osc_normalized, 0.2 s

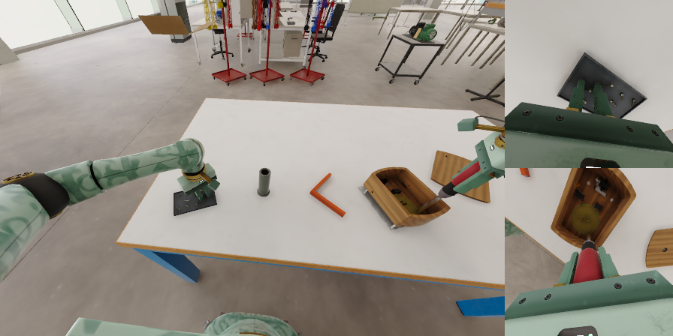R 489 -503 951, 0 0 -100, 87 -50 0, 35. L 496 216 777, 0 0 -100, -71 71 0, 18. Base. Head 6 48. Camera 175 8 1298, 67 6 -74, 10 -100 0

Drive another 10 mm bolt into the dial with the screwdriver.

[0.000, 0.000, 0.000, 0.000, 0.000, 0.000, 0.55, 0.000, 0.000, 0.000, 0.000, 0.000, 0.000, 0.66, 0.000, 0.000, 0.000, 0.000, 0.000]
